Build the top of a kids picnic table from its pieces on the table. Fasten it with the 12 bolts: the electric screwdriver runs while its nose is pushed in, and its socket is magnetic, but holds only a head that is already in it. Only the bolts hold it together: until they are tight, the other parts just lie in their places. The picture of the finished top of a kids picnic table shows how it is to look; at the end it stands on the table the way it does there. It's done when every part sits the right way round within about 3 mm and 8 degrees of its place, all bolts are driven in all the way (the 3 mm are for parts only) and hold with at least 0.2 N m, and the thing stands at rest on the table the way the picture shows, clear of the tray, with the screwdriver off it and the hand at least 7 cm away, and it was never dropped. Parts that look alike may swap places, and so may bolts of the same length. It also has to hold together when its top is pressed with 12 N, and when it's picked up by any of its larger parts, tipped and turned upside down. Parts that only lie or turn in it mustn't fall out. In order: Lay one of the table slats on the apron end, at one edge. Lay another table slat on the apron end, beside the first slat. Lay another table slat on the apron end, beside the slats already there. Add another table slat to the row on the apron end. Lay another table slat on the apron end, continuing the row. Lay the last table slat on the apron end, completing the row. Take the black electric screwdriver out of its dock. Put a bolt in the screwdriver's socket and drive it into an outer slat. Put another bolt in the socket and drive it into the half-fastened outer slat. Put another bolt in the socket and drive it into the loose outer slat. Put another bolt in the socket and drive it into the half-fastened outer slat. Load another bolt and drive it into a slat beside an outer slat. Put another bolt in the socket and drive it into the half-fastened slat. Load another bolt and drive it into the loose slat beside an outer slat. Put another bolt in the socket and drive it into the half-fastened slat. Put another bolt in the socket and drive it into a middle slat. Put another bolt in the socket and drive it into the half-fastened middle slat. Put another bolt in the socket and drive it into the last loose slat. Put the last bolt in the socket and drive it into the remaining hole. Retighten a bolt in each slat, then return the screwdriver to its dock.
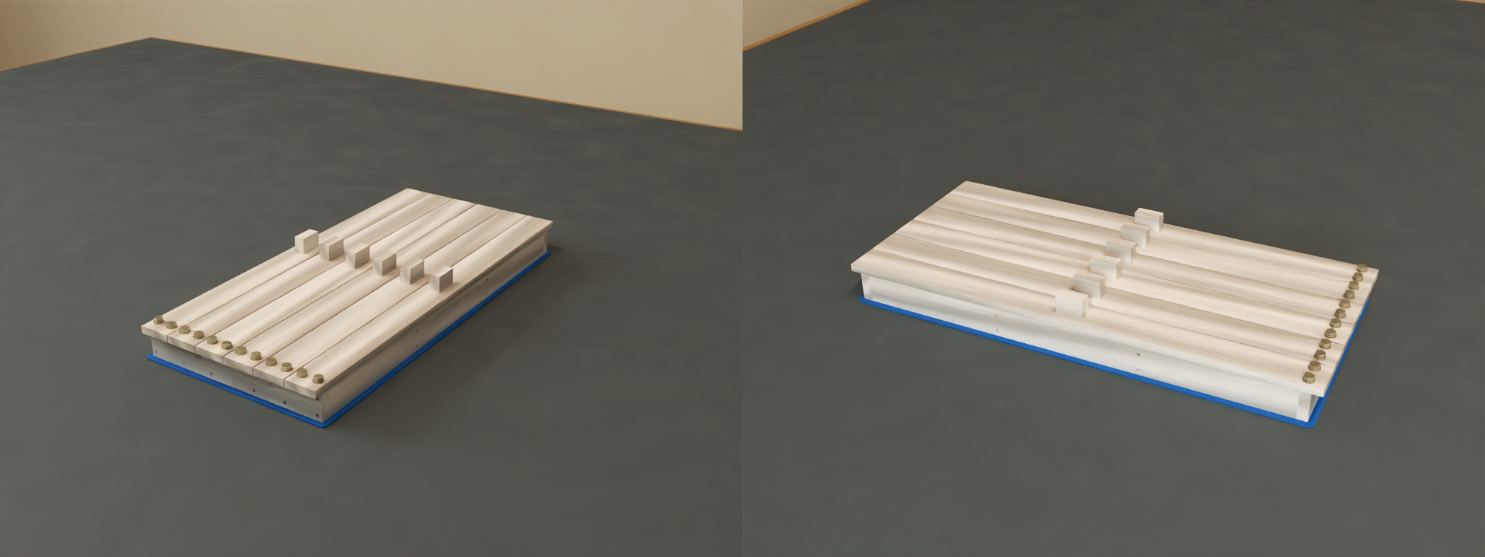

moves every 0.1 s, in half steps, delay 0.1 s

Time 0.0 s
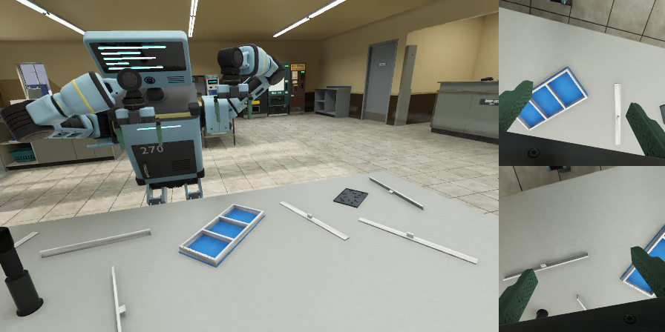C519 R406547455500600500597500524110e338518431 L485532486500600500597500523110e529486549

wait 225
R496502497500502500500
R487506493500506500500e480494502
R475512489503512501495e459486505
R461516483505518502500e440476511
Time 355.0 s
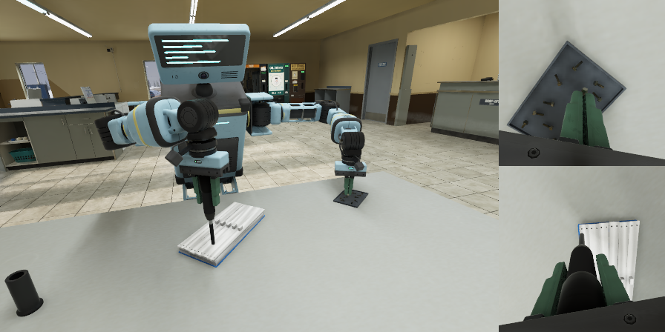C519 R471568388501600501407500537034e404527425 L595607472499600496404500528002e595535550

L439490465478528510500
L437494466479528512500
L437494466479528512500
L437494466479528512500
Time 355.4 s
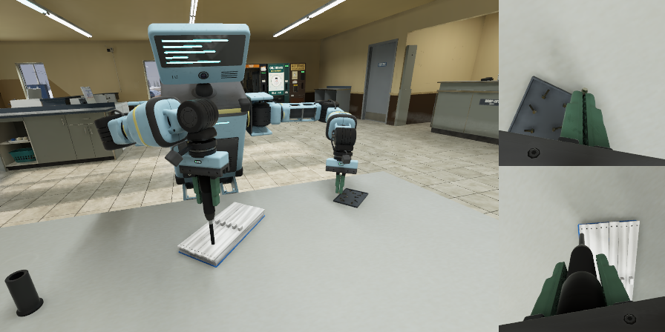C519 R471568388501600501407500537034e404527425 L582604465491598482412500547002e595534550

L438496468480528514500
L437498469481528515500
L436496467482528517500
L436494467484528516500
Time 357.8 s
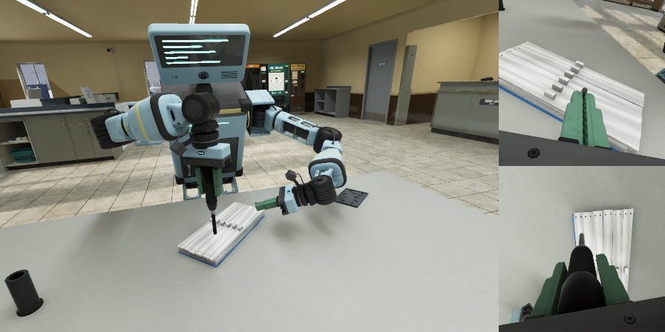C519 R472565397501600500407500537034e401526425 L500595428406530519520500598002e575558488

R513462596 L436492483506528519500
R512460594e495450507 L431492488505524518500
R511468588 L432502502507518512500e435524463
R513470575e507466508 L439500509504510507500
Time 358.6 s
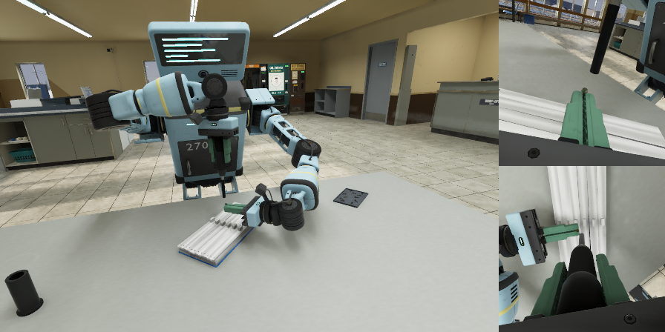C519 R476555429500600500407500537034e400514427 L476593427410510543544500590002e551565472

L500500500500500500500
hold
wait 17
R499500498
R497506495
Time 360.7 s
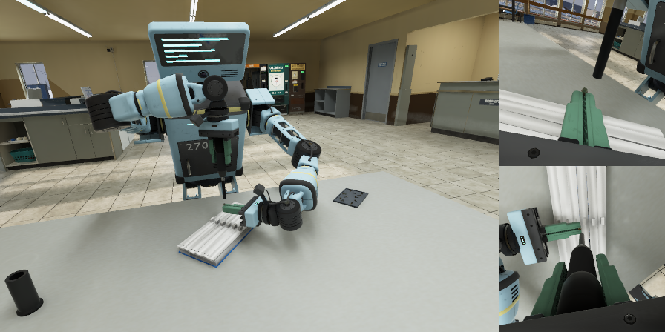C519 R476555429500600501407500537034e400514427 L475593427410510543544500590002e551566472

R497510490
R497510490
R498508492
R498506497 L500498500
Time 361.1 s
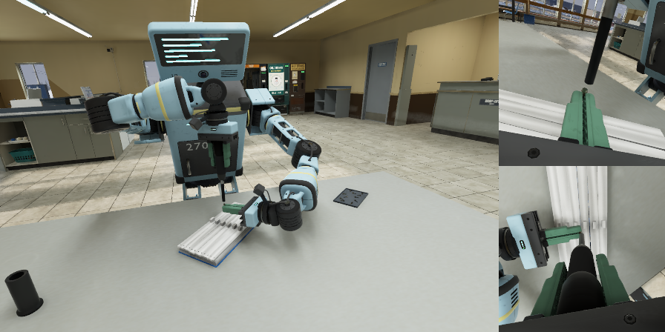C519 R475558427500600501407500537034e399515426 L475593427410510543544500590002e551566472

R500504500
R500504500
hold
R500502500
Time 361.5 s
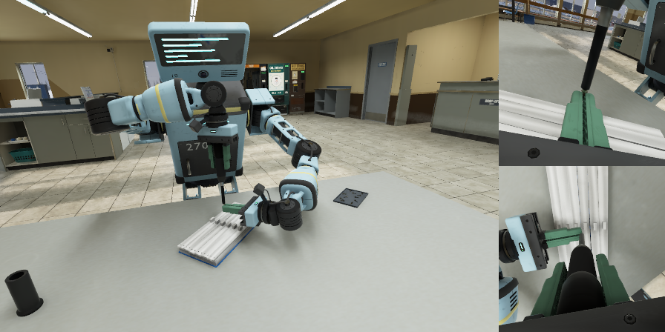C519 R475559427500600501407500537034e399516426 L475593427410510543544500590002e551565472

hold
R502502499
hold
R502502499
R502502499 L500498500
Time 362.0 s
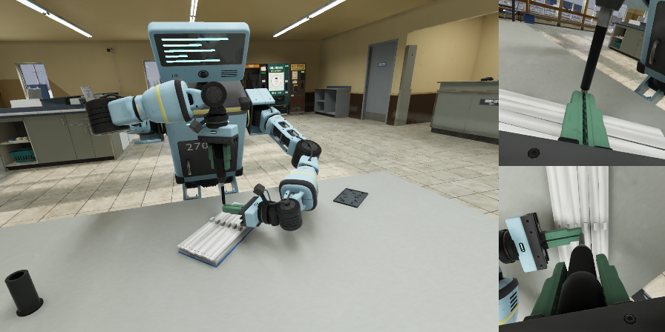C519 R475559427500600501407500537034e399516426 L475593427410510543544500590002e551565472

R500504500
R500506500
R500508500
R499508503
R499508503
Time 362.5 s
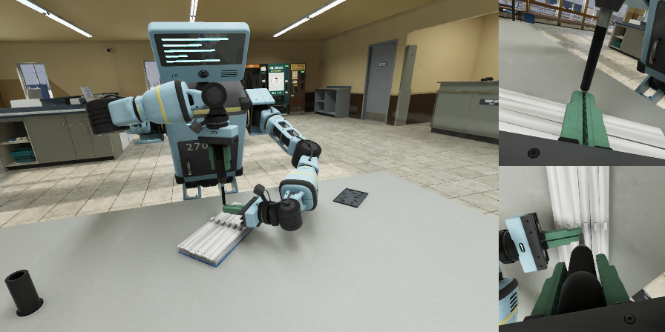C519 R476560427500600501407500537034e399517426 L475594427410510543544500590002e551565472

R498508501
R498510501
hold
hold
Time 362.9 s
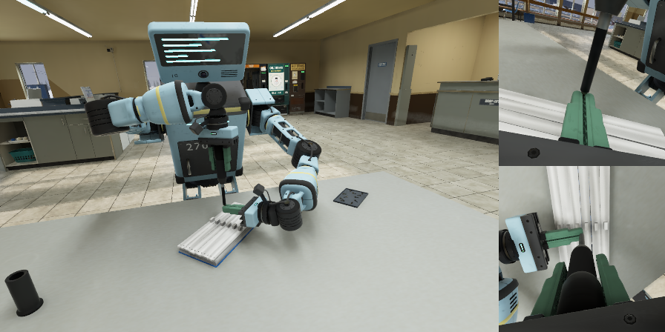C519 R475560427501600500407501537034e399517426 L475594427411511543544500590001e551565472

hold
hold
hold
hold
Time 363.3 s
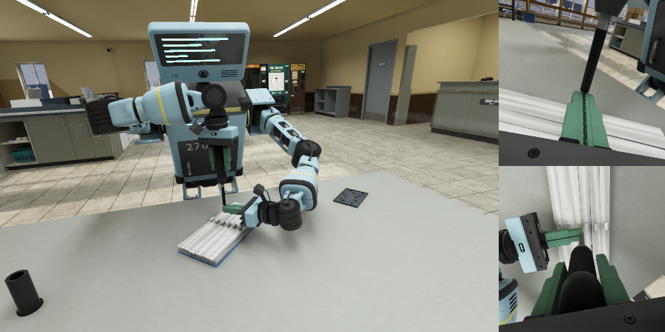C519 R476561427501600500407501537034e399517426 L475594427411511543544500590001e551565472

hold
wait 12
R498508501
hold
R500510500
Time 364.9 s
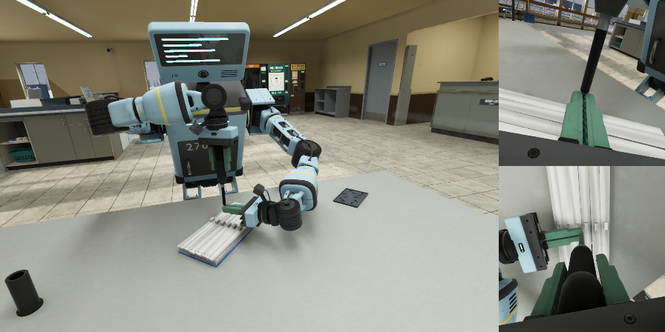C519 R476561427501600500407501537034e399517426 L475594427411511543544500590002e551565472

hold
hold
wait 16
R498504501
R498498501
